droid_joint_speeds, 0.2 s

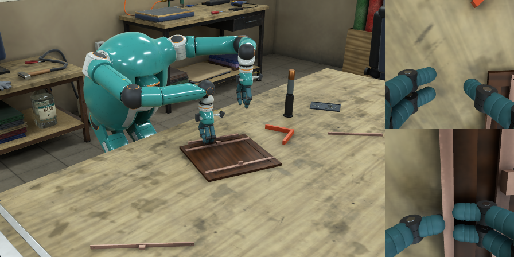R joints 105 35 -71 84 -99 90 -87, 530 -5 9, 0 -1 -100, 93 -36 0, 5, tips 0 -13 129, 12 10 130, -12 9 131. L joints 104 70 -61 98 -86 97 25, 540 233 123, 0 0 -100, 89 -46 0, 28, tips 0 23 145, 12 -22 147, -12 -22 146. Torso joints 363. Base. Camera 1701 -1178 813, -67 62 -41, 69 73 -1

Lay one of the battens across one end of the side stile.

[0.06, 0.03, 0.04, 0.04, 0.06, 0.07, 0.02, 1.00, 0.000, 0.000, 0.000, 0.000, 0.000, 0.000, 0.000, -0.003, -0.006, 0.00, 0.00, 0.00, 0.01, 0.00, 0.00, 0.00, 0.77, 0.000, 0.000, 0.000, 0.000, 0.000, 0.000, 0.000, 0.000, 0.000, 0.000, 0.000, 0.000, 0.00]
